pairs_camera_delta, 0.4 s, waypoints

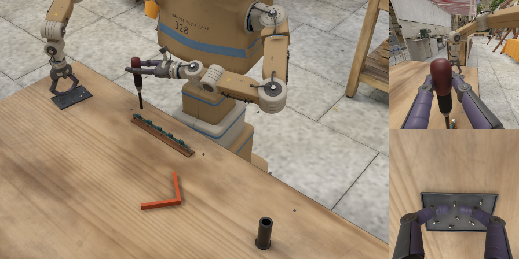R -543 -151 1920, 1 74 67, 79 -42 45, 14, tips 0 -16 130, 0 15 131. L -206 -235 1618, -89 -20 40, 43 -62 65, 16, tips 0 -6 151, 0 -39 157. Base. Camera 1178, -1 -74 -67

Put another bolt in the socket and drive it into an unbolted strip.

R: position x=+2 y=+6 z=+5 grip=+1 index index_x=+0 index_y=+0 index_z=-1 | L: position x=+0 y=+0 z=+0 rotation rx=-0.1 ry=+0.0 rz=+0.0 grip=-16 thumb thumb_x=+3 thumb_y=-50 thumb_z=-40 index index_x=-3 index_y=+65 index_z=-18
